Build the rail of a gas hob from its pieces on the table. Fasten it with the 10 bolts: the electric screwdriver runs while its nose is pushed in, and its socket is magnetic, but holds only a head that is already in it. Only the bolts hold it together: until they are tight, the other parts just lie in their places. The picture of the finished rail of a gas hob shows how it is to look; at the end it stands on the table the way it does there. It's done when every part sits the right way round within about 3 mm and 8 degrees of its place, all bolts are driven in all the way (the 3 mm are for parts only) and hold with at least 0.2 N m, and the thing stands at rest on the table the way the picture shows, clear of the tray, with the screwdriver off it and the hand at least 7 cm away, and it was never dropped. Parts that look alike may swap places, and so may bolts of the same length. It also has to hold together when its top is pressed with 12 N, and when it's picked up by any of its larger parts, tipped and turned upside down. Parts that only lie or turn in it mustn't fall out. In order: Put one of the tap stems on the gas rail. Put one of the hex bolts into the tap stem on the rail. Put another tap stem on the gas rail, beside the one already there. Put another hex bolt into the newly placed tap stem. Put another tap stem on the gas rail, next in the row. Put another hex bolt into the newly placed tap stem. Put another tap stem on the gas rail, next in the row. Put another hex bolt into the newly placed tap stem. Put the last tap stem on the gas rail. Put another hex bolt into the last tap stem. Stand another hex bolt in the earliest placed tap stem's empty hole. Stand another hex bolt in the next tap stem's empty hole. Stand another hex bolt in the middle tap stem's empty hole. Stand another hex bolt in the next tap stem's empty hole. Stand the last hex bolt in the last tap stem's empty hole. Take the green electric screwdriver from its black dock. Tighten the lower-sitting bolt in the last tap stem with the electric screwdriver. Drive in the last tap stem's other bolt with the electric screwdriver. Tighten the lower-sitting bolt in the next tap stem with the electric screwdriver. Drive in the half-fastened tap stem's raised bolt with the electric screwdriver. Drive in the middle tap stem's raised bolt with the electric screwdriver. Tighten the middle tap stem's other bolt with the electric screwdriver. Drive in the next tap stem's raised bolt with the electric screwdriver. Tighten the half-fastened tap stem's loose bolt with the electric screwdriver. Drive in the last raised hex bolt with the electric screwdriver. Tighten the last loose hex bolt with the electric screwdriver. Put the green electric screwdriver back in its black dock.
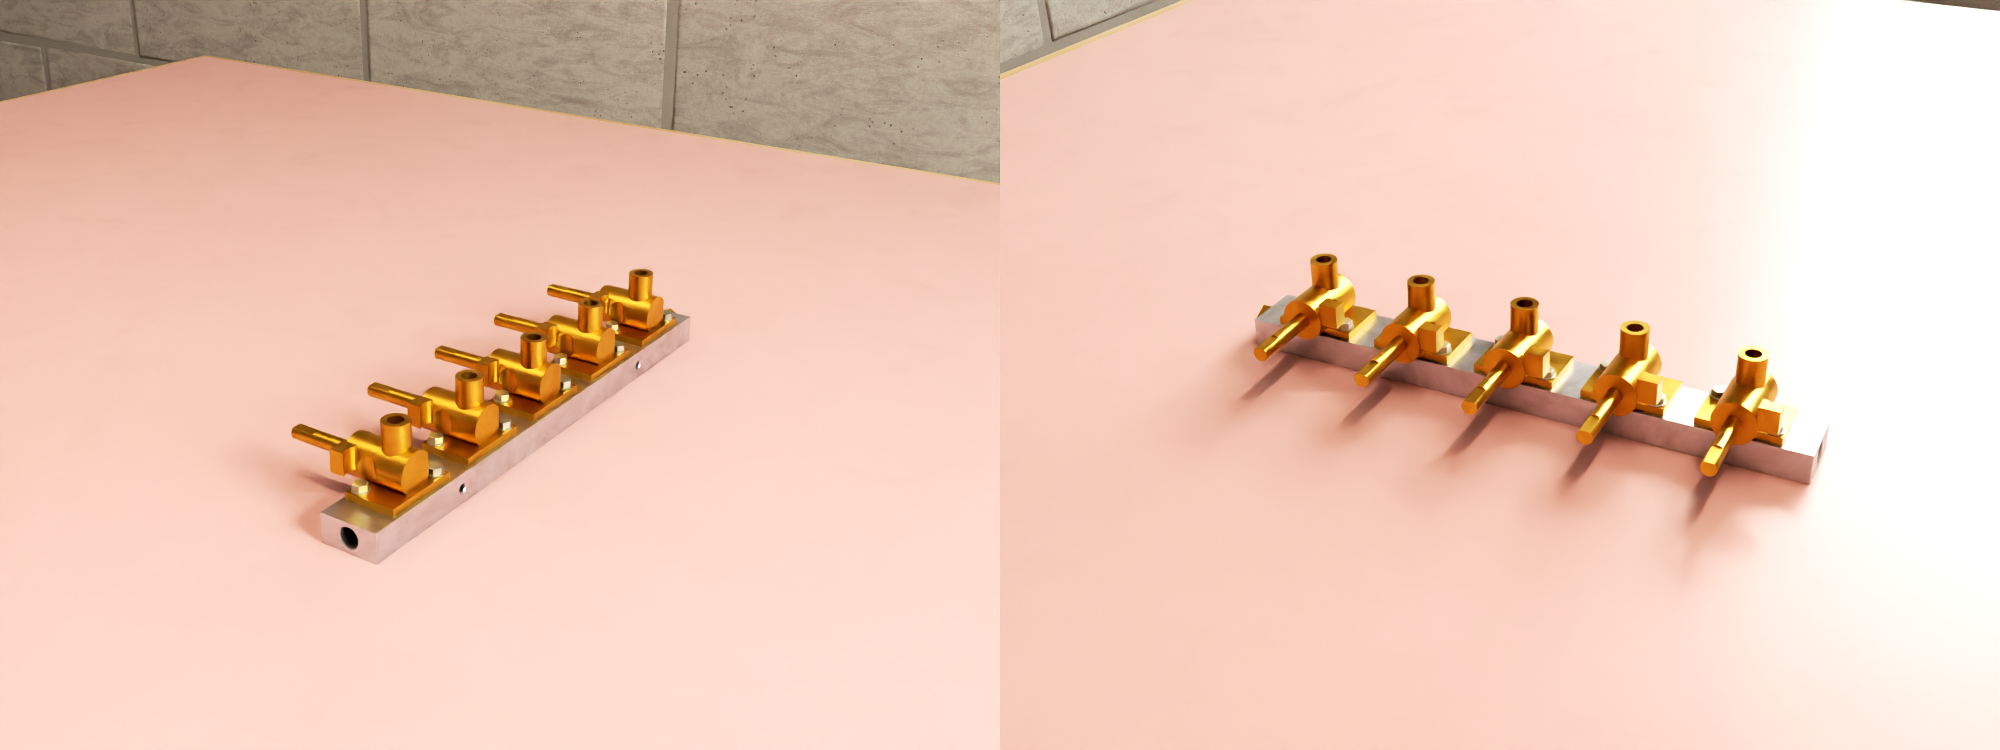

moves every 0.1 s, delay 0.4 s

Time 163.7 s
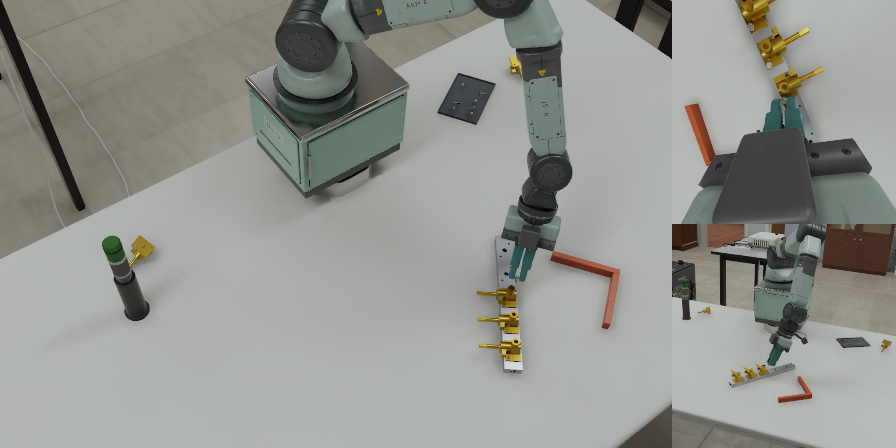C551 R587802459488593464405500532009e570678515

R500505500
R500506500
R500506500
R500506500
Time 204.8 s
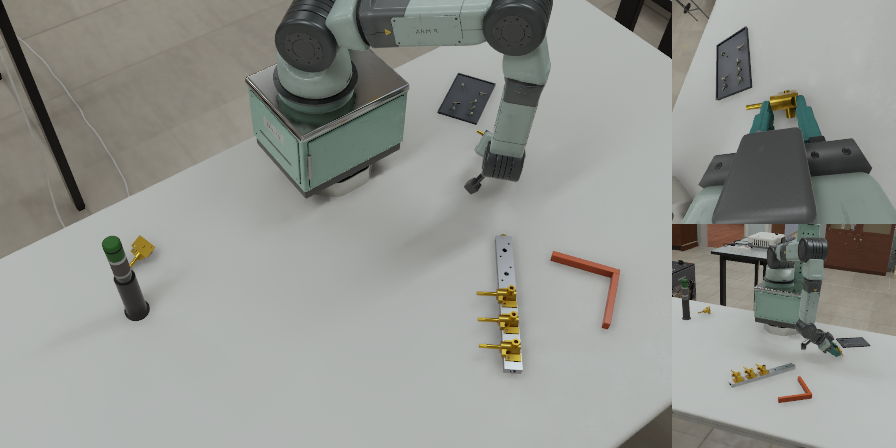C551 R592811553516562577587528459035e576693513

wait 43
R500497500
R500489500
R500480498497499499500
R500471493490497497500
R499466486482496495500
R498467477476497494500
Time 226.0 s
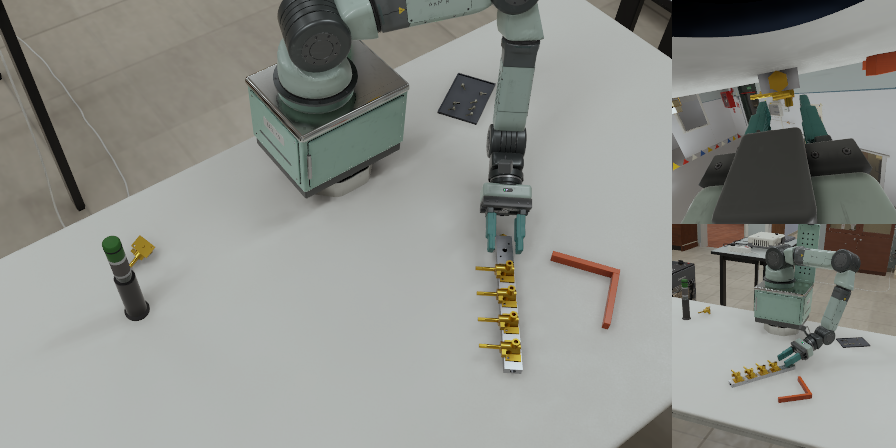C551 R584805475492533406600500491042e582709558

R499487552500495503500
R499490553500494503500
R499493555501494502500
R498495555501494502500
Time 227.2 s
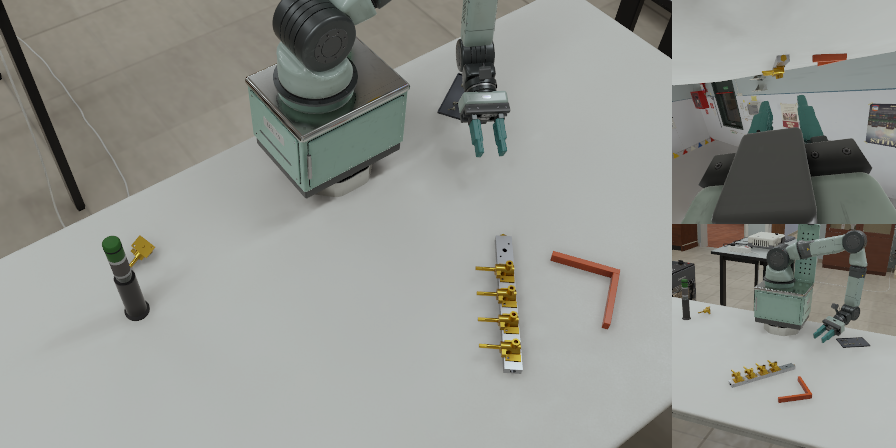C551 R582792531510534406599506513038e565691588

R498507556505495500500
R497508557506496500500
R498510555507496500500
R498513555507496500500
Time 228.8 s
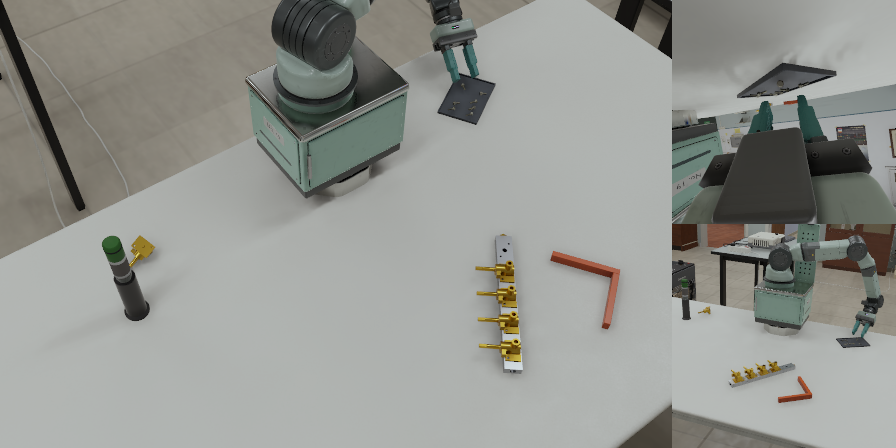C551 R579807602527556421595500533038e550704609

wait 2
R500500500500500500476
R500501500
R500503501
R500505501
R500506501500499500500
R500506501
R500506501
R501506501
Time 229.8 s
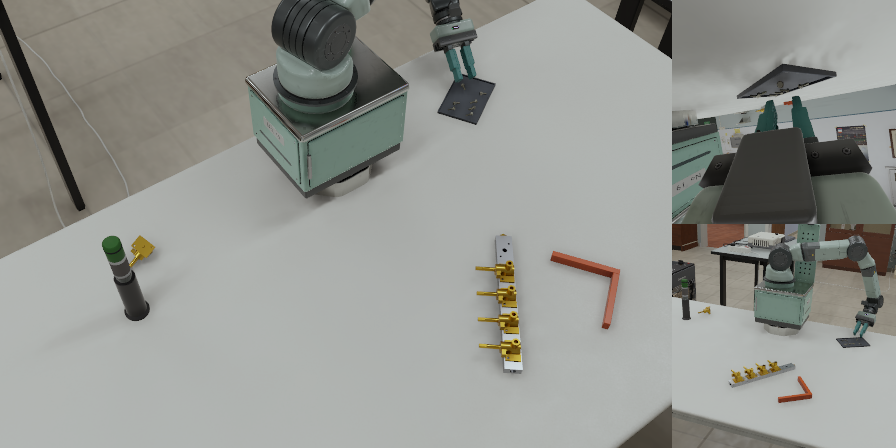C551 R579807602527556421595500533017e550704609

R500505500
R500504500
R500504500
R500503500
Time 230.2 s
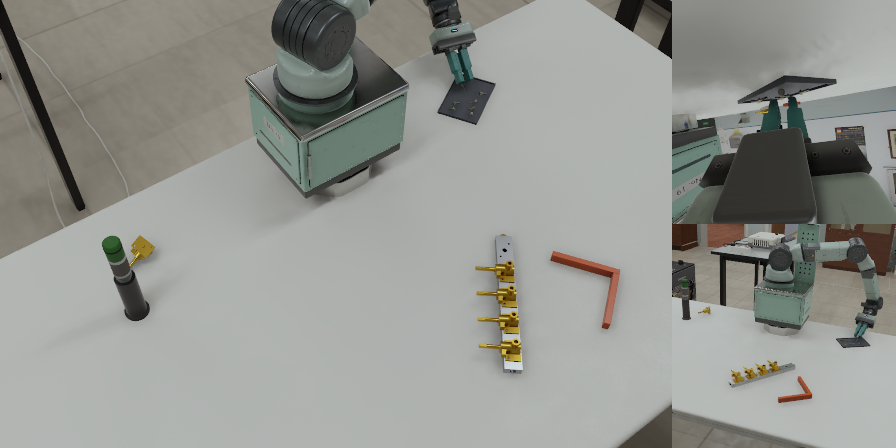C551 R579810602528556422594500533014e550706609

R500503500
R500503500
R500502500
R500500500
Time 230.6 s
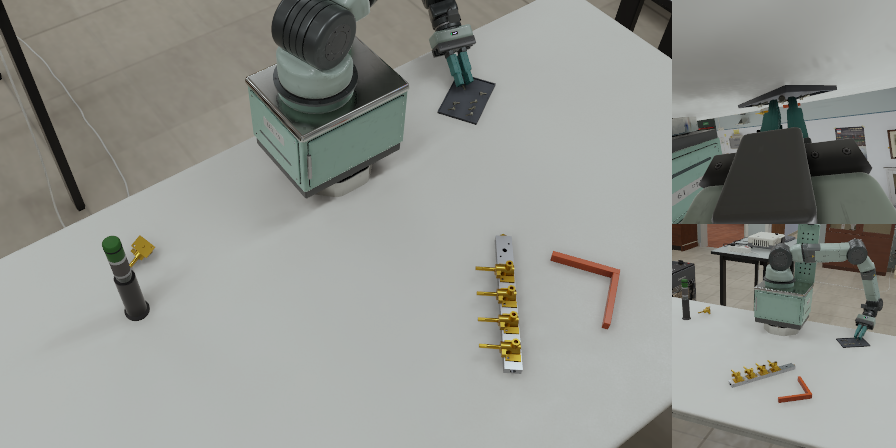C551 R579812603528556422594500533014e550708610

hold
hold
hold
hold
hold
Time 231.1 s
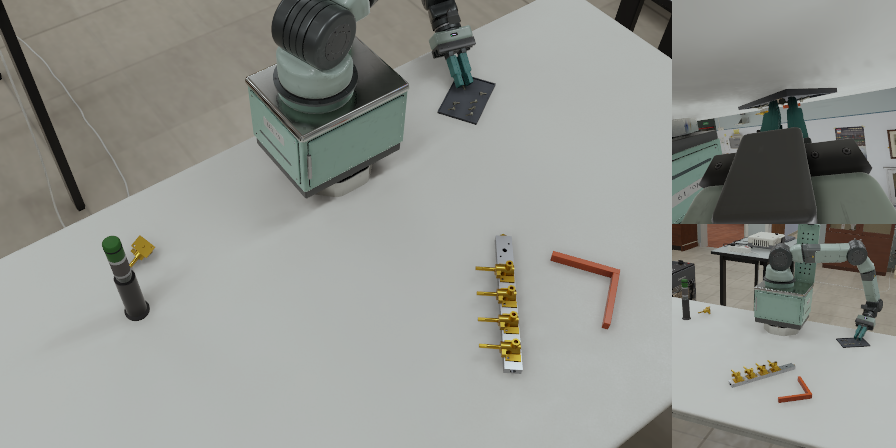C551 R579812603528556422594500533014e550709610

hold
R500500500500500500486
hold
hold
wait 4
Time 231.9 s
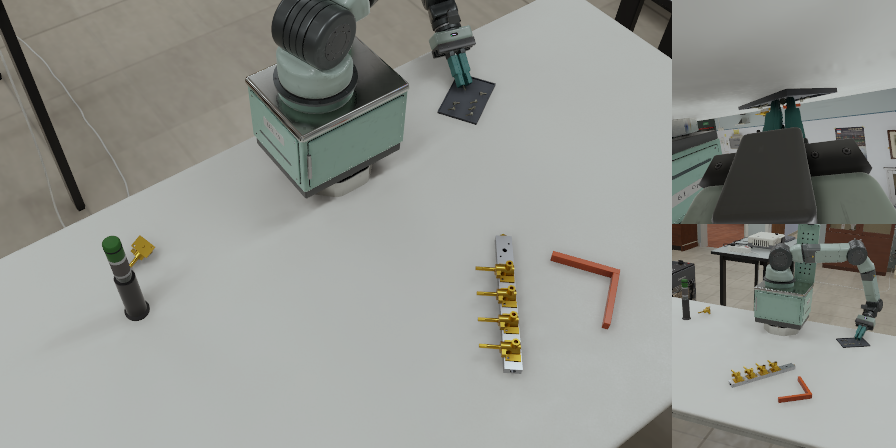C551 R579812603528556422594500533009e550709610

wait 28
R500497500
R500490500
R499482496502502498500
R498477485505507493500
R498476474507511488500
R497481466509515485500
R497485461511518482500
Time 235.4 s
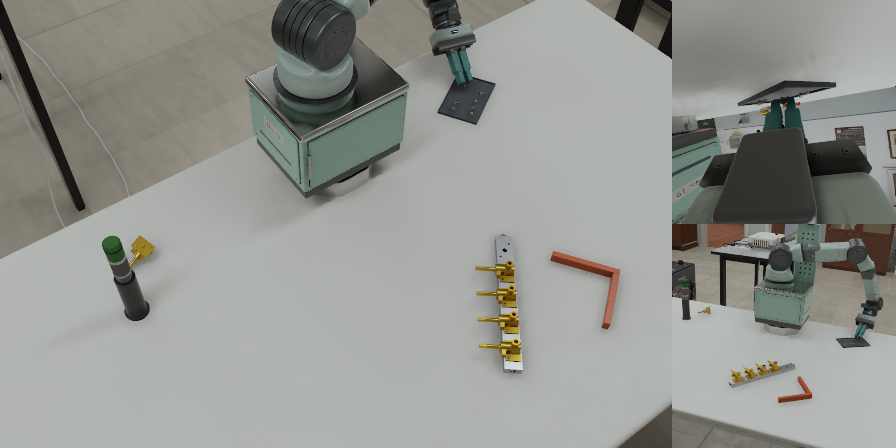C551 R579809602528556422594499533009e550707610

R496488461511519482500
R496490461511519482500
R497492463510520482500
R497494465510521482500
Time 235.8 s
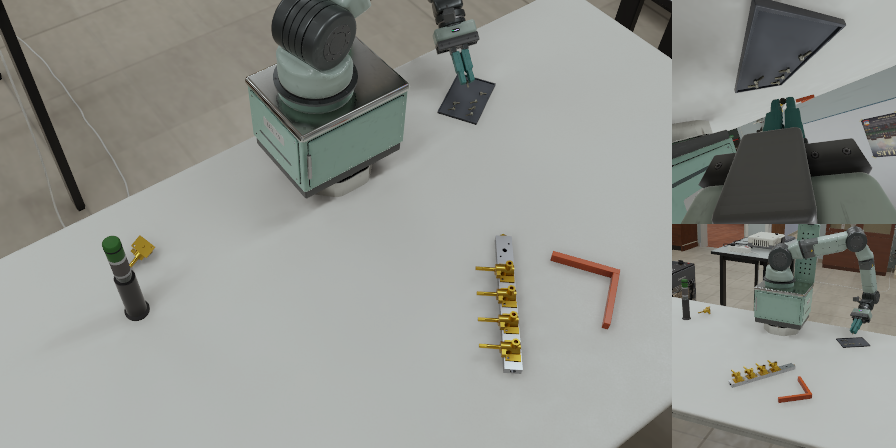C551 R578801591525560424597478515009e551693605

R498495466510521482500
R498495467510521482500
R498495466510522482500
R499496468509522483500
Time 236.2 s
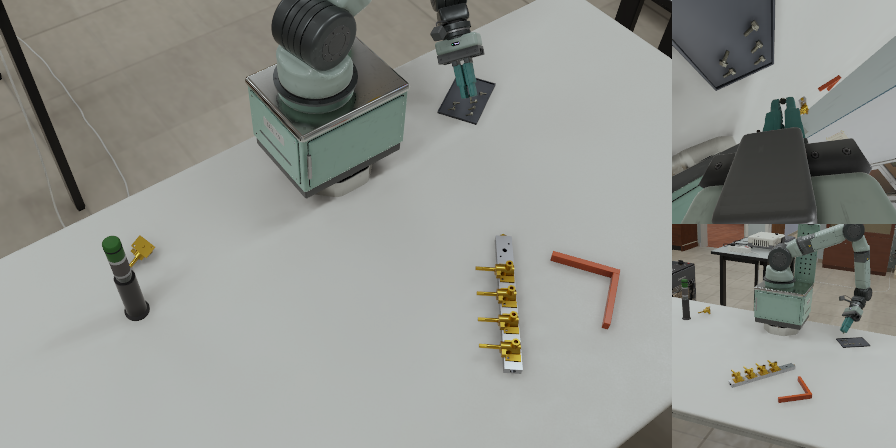C551 R577797574521566428586453482009e551681598

R500497469509522484500
R500497470509522484500
R500497470508523484500
R500497470508524484500
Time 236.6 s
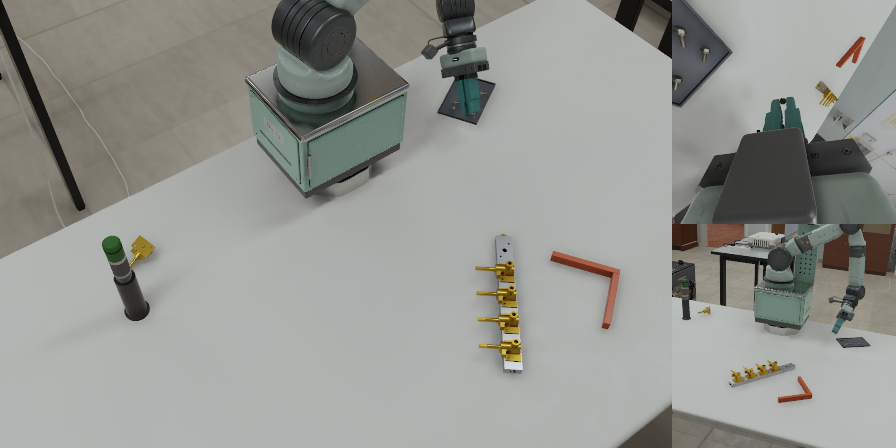C551 R576795559517572432560438449009e550673593

R501497470508524485500
R502498470507524486500
R503499470506524486500
R504499470506525486500
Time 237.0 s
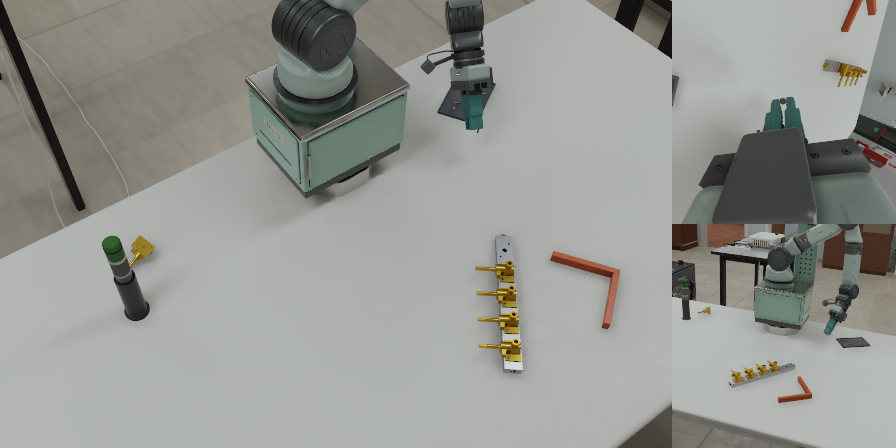C551 R576794546512577437523436426009e550669589

R503500470506524487500
R503500469506525487500
R504500469506526487500
R506501469505526487500
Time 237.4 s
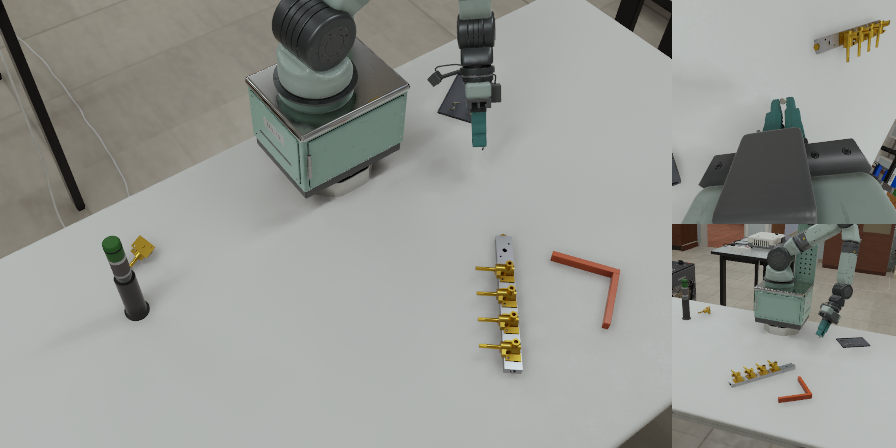C551 R577793533507581442481444419009e553668584

R506501469504526488500
R505501468504526488500
R505502468504526489500
R506503467504526489500
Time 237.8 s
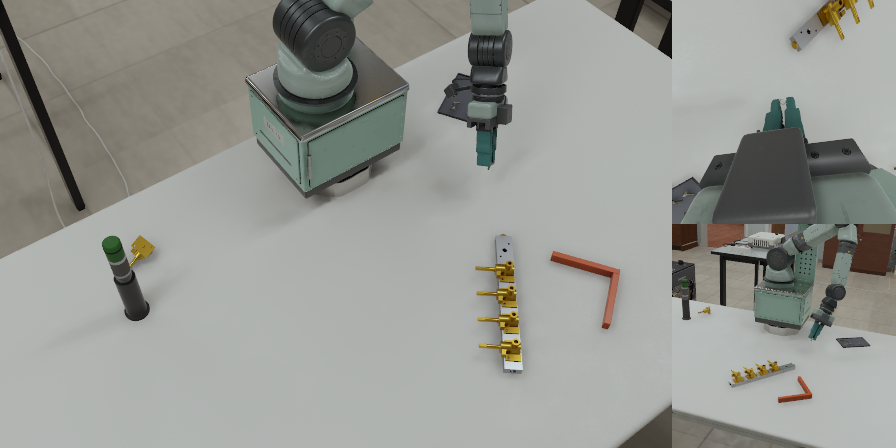C551 R579793520502586448442459430009e557667576

R507503466503527490500
R507503464503527490500
R507503463503527491500
R507504462502526491500
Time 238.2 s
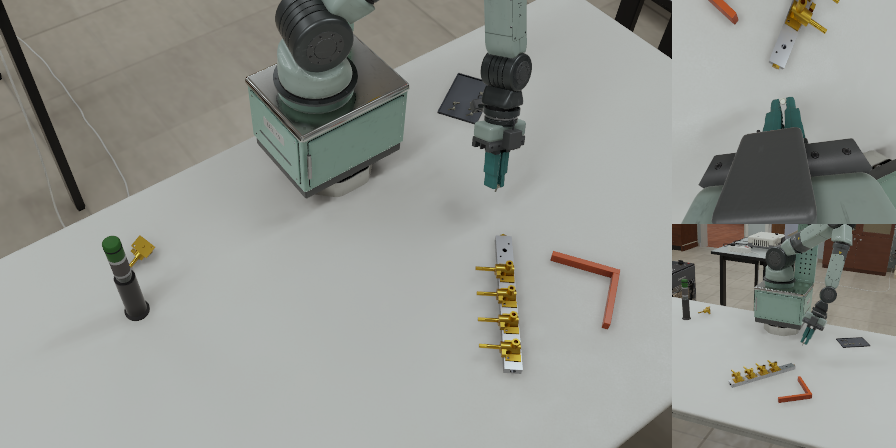C551 R582794506497588453413475457009e563667562

R508505460501526492500
R508507462501524493500
R507508467501520495500
R505510477501513496500e502511474
